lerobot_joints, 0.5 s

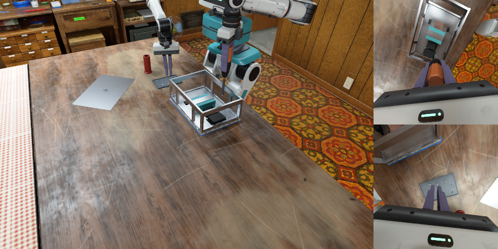R joints 89 9 -103 79 -86 75 19, 468 8 828, -4 3 -100, 77 -63 -5, 10. L joints 109 66 -94 92 -81 103 -43, 455 401 1026, 0 -1 -100, -94 -35 0, 34. Torso joints 345. Base. Camera 1174 1041 1522, -48 -59 -65, -78 63 0
{"right_j1.pos": 88.5, "right_j2.pos": 8.6, "right_j3.pos": -103.3, "right_j4.pos": 78.6, "right_j5.pos": -86.1, "right_j6.pos": 75.4, "right_j7.pos": 18.6, "right_grip.pos": 8, "left_j1.pos": 108.8, "left_j2.pos": 66.2, "left_j3.pos": -93.6, "left_j4.pos": 92.1, "left_j5.pos": -81.3, "left_j6.pos": 102.8, "left_j7.pos": -43.0, "left_grip.pos": 26, "t1.pos": 344.5, "forward.pos": 0.0, "left.pos": 0.0, "turn_left.pos": 0.0}

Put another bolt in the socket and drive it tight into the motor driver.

{"right_j1.pos": 89.3, "right_j2.pos": 5.1, "right_j3.pos": -106.4, "right_j4.pos": 75.4, "right_j5.pos": -84.8, "right_j6.pos": 77.7, "right_j7.pos": 22.2, "right_grip.pos": 8, "left_j1.pos": 104.5, "left_j2.pos": 68.7, "left_j3.pos": -100.8, "left_j4.pos": 96.0, "left_j5.pos": -84.6, "left_j6.pos": 92.1, "left_j7.pos": -42.6, "left_grip.pos": 19, "t1.pos": 339.1, "forward.pos": -0.1, "left.pos": 0.0, "turn_left.pos": 0.0}
